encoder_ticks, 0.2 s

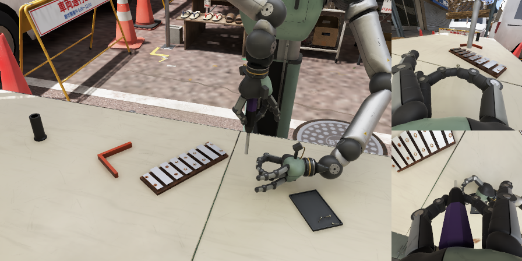R joints 111 2 -118 74 -72 30 32, 579 -12 241, -5 -3 -100, -62 78 1, 21, tips 0 -22 144, 23 87 142, 0 17 145, -23 78 145. L joints 32 31 -58 66 -22 45 120, 592 22 76, 29 -96 0, -96 -29 0, 0, tips 0 8 129, 23 -78 145, 0 -5 131, -23 -78 145. Torso joints 750. Base. Camera 1503 81 808, -80 -23 -56, -28 96 1
3313,2067,706,2886,1227,2388,2412,21,0,-22,144,23,87,142,0,17,145,-23,78,145,2415,2404,1384,2797,1803,2555,3408,0,0,8,129,23,-78,145,0,-5,131,-23,-78,145,750,0,0,2048

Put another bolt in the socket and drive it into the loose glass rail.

3296,2012,696,2816,1226,2404,2401,7,0,2,133,23,89,140,0,-16,127,-23,78,145,2414,2404,1384,2798,1803,2554,3408,0,0,6,127,23,-78,145,0,0,128,-23,-79,144,750,0,0,2048
